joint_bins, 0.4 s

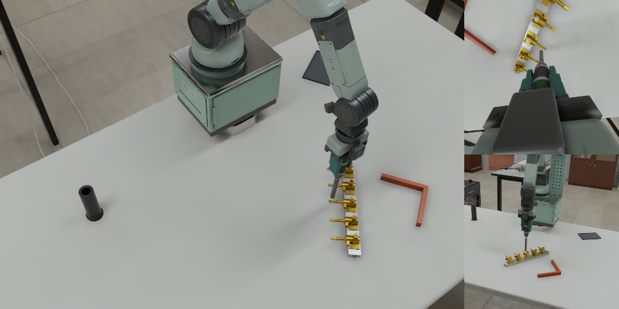R joints -10 36 -1 111 1 33 8, 446 45 175, 0 0 -100, 0 -100 0, 31. Camera 962 -648 1276, -50 35 -79, 57 82 0

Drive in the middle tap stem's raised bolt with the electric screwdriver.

131 130 128 124 128 129 125 60
